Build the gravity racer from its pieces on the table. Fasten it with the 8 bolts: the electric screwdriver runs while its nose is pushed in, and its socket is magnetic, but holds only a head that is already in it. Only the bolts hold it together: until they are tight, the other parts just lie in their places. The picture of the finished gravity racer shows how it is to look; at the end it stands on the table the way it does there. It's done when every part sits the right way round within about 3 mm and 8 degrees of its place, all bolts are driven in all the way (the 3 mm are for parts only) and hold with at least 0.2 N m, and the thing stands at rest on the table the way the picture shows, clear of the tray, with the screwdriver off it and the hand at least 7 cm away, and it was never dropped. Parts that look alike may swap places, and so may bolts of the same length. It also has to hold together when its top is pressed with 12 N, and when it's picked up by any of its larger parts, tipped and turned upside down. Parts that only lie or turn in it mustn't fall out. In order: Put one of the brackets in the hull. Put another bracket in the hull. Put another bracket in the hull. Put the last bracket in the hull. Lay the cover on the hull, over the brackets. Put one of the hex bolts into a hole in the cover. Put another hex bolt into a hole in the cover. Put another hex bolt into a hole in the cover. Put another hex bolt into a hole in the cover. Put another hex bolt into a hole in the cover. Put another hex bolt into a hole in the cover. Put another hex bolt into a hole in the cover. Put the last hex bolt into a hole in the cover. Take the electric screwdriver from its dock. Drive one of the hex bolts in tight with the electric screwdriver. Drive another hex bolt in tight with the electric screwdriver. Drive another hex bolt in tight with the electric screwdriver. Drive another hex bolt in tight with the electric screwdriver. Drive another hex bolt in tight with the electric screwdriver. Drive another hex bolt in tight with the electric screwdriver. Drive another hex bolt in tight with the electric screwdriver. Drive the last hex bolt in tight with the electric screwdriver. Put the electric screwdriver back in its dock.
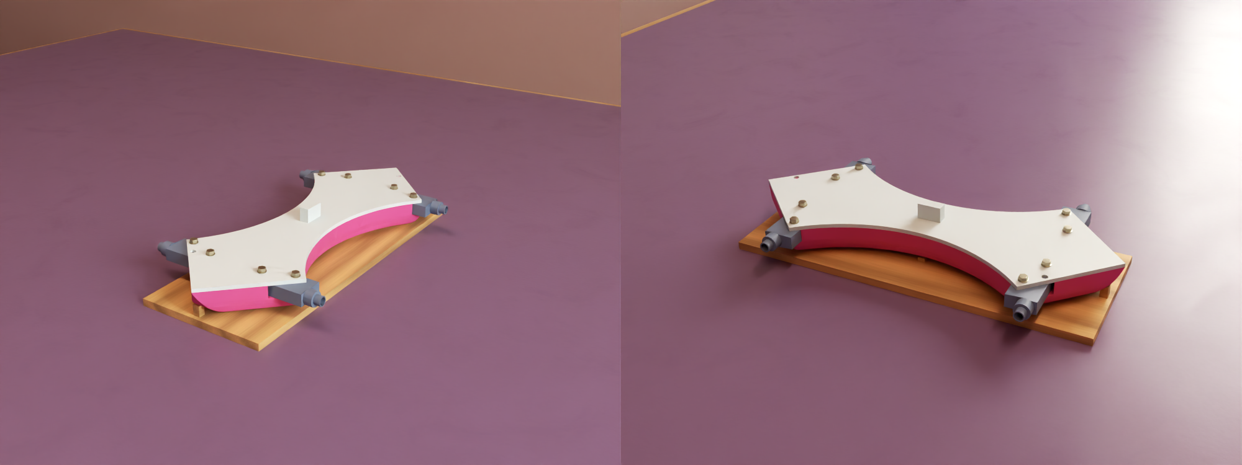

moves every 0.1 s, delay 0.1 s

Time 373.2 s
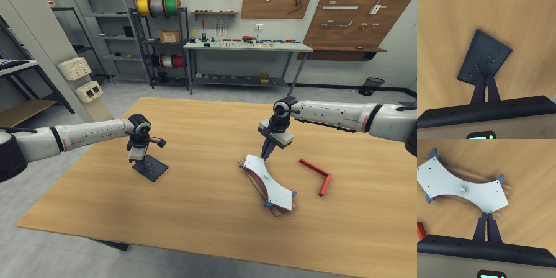C544 R567630355502600502448500585006e602539292 L421640345472596498508500400007e400550290 E500544

R500505501
R500504500
hold
R500502500
R500504500
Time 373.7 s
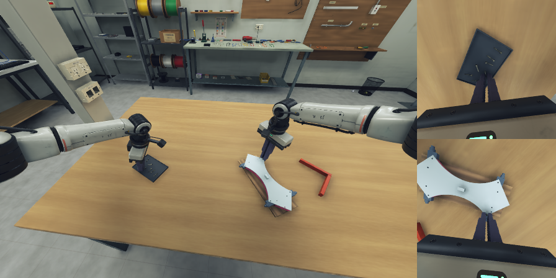C544 R567631355502600501448500585006e601540292 L421640345472596498508500400007e400550290 E500544

R500504500
R500503500
hold
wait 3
Re503520497
hold
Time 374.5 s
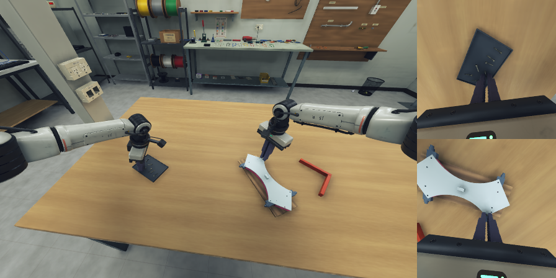C544 R567632355503600502447500585006e602543292 L421640345472596498508500400007e400550290 E500544

R500502500
R499501500
hold
R499501500499500500514 L500505500501500499493
R499501500499500500507
hold
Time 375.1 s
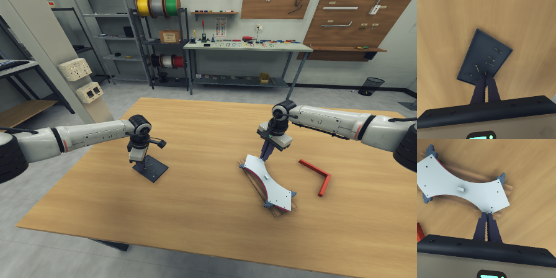C544 R567633355503600501448500585006e602546291 L421641345472596498508501400007e399550290 E500544

hold
hold
hold
L500505501
hold
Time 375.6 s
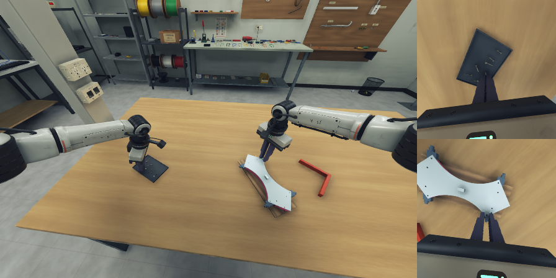C544 R567633355503600501448501585013e602546291 L421641345472596498508501400000e399550290 E500544

hold
hold
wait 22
R500498500 L500503500
R500494500 L500498500
R497486500500502503503 L503489500500501498500
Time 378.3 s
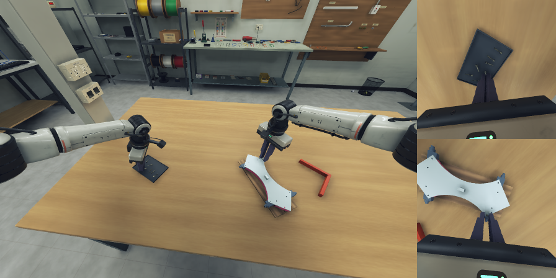C544 R567632355503600501448501585013e602545291 L421641345473596498508501400002e399550290 E500544

R491477497500504506500 L508477499500501496500
R481473492499507510500 L519472497500500493500
R468475488498510515500 L532475495499500490500
R457482485498511518500 L543480494499501488500
R451489483497512519500 L550486492500502487500
